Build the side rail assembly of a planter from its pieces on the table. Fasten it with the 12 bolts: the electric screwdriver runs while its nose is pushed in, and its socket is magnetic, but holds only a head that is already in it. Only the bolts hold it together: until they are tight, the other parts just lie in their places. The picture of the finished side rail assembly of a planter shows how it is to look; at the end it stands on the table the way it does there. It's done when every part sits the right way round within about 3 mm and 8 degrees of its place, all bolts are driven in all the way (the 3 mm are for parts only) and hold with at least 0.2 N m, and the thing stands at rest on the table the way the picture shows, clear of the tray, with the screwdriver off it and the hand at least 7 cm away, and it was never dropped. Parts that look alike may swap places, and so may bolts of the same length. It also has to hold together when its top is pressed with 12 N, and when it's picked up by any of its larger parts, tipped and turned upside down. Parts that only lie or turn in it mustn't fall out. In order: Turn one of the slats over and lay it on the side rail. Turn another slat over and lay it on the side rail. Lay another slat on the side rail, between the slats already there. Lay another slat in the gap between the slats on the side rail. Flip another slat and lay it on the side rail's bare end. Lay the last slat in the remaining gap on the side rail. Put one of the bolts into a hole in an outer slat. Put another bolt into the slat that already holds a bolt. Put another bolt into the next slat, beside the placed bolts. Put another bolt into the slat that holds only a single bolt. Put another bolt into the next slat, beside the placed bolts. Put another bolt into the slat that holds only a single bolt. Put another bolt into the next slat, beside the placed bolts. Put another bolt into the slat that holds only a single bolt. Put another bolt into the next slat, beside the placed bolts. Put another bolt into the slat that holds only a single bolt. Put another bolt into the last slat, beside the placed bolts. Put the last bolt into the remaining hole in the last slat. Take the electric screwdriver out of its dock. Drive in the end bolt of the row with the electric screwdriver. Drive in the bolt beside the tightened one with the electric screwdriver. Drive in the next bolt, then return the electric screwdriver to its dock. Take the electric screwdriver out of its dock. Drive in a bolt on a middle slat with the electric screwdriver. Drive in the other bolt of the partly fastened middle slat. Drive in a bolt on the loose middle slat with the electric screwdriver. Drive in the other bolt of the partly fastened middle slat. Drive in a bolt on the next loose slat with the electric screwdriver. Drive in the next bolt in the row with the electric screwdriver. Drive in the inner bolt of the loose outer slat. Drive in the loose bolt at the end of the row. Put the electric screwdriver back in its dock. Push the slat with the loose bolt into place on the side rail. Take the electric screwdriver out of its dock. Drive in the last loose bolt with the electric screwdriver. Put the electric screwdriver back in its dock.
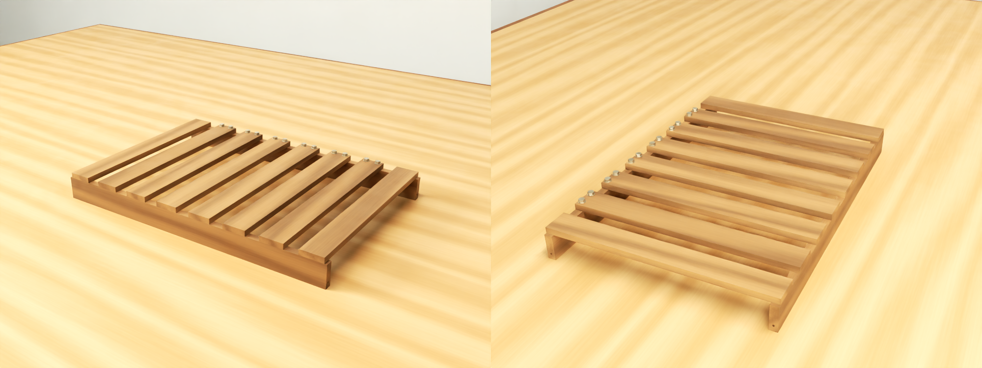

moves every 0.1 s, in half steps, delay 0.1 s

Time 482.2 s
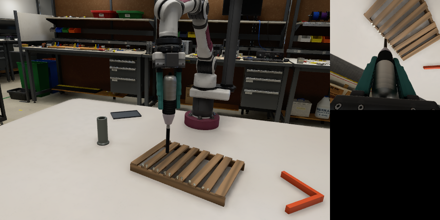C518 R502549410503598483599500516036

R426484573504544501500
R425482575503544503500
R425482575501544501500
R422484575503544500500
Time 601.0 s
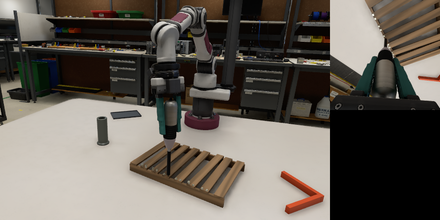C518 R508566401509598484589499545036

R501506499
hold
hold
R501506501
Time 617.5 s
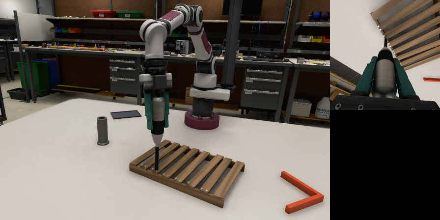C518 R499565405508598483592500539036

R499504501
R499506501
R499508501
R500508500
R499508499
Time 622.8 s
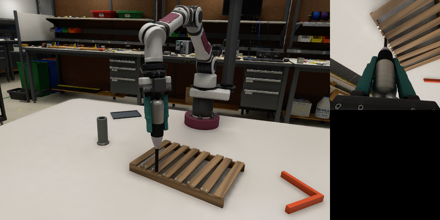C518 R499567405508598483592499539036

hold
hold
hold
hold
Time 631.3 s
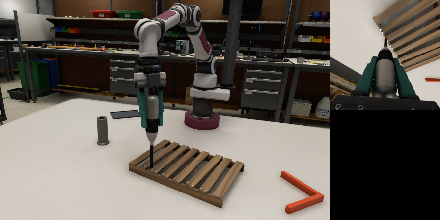C518 R495564407508598483593499537036

R503498500
R501500501
R501502501
R500502500
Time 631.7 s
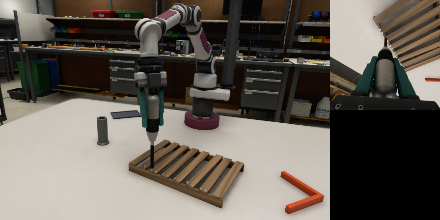C518 R496564407507598483593499537036

hold
hold
hold
hold
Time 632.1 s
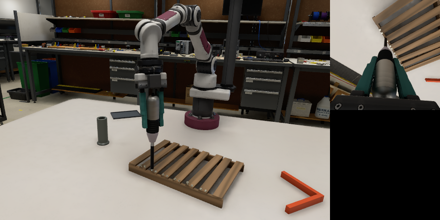C518 R496565407507598483593499537036

hold
hold
hold
hold
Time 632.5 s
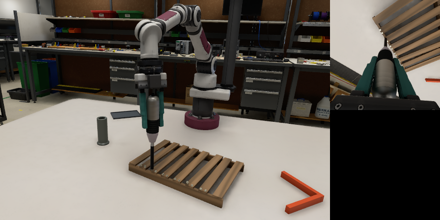C518 R496565407507598483593499537036

hold
R500498500
R500502500
R500504500
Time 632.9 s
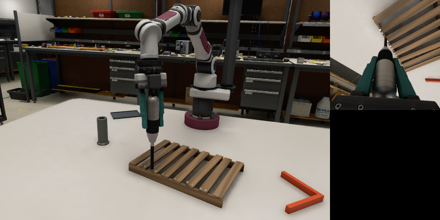C518 R496565407507598483593499537036

R500508500
R500510500
hold
hold
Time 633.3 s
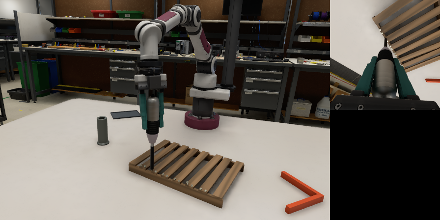C518 R496565407507598483593499537036

R500508500
hold
hold
hold
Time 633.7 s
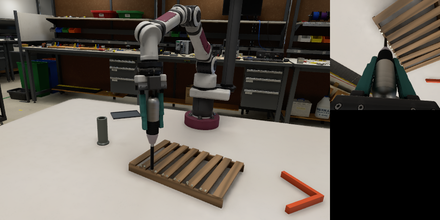C518 R496566407508598483593499537036

hold
hold
hold
hold
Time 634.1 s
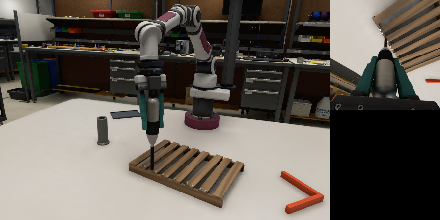C518 R496566407508598483593499537036

hold
hold
hold
hold
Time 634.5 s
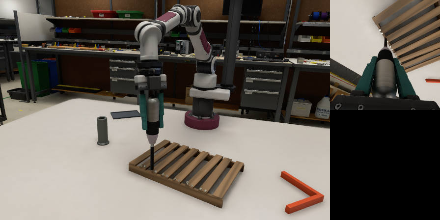C518 R496566407508598483593499537036

R501506501
hold
R500506500
R500508500
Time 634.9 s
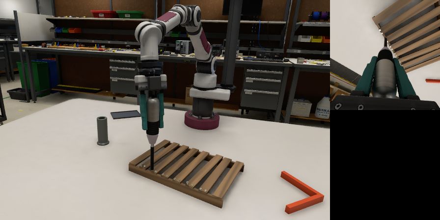C518 R496566407507598483593499537036

hold
R500506500
hold
R499508501
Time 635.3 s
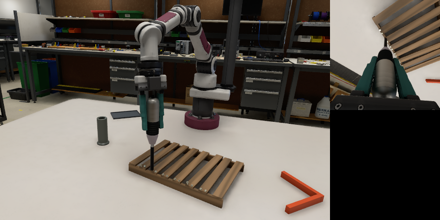C518 R496566407508598483593499537036

hold
hold
hold
hold
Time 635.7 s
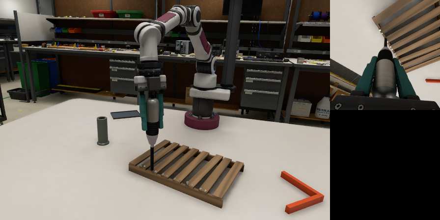C518 R495566407508598483593499537036

hold
R500506500
hold
hold
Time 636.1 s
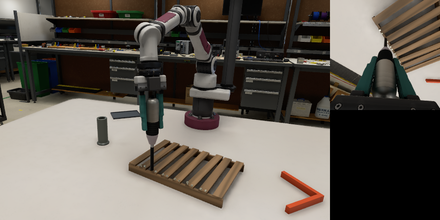C518 R496566407508598483593499537036

R500506500
hold
hold
R497506500
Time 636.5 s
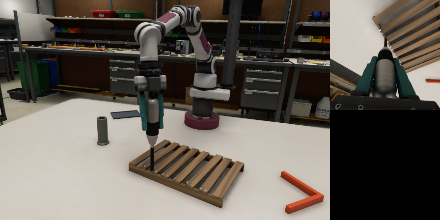C518 R496566407508598483593499537036

hold
hold
R500506500500500503500
hold
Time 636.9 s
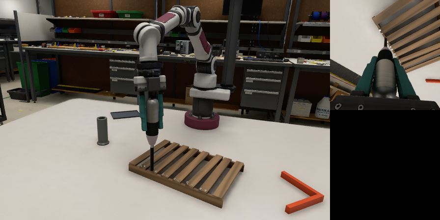C518 R495567407508598483593499537036

hold
hold
hold
R500506500
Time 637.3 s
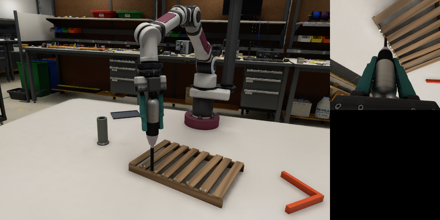C518 R496567407508598483593499537036

hold
R500506500
hold
hold
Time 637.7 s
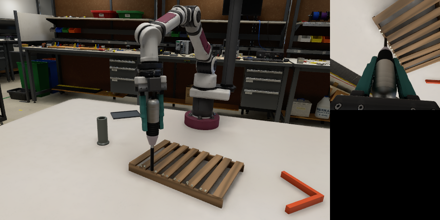C518 R496567407507598483593499538036

hold
hold
hold
hold
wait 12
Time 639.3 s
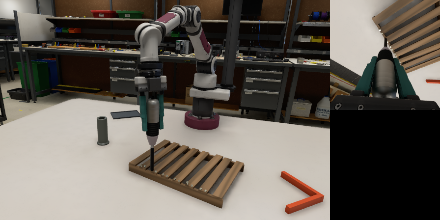C518 R496567407507598483593499537036

hold
hold
hold
hold
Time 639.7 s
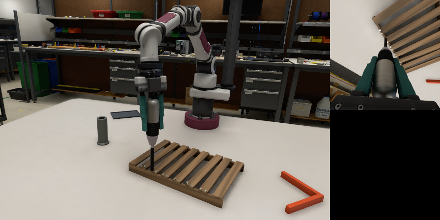C518 R496567407507598483593499537036

hold
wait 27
R499500499
R500494497
R506494500497500506500
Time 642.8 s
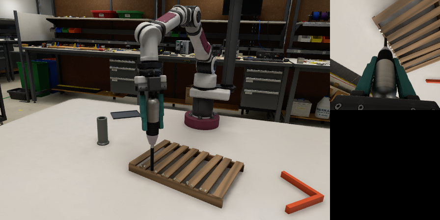C518 R496566407507598484593499537036

R517496505495500514500
R527498512493500521500
R530498515493500524500
R530500515493500524500
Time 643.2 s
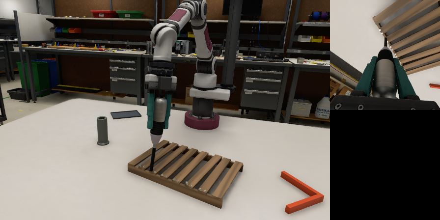C518 R501566409491597477592517536036

R530504512495498520500
R528504508496498516500
R523502505496500513500
R514494503
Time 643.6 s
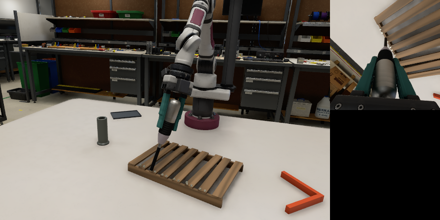C518 R506567411476593472588533535036

R503488500501500499500
R486482497504502490500
R470478491505504480500
R462480488507504476500
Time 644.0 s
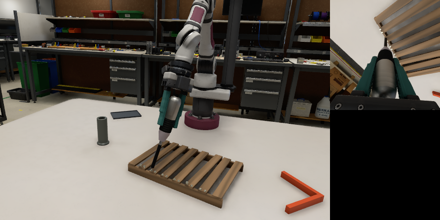C518 R504564410483595475590525535035

R459486494508504474500
R458494498505504477500
R458498501504504482500
R511500500499500507500
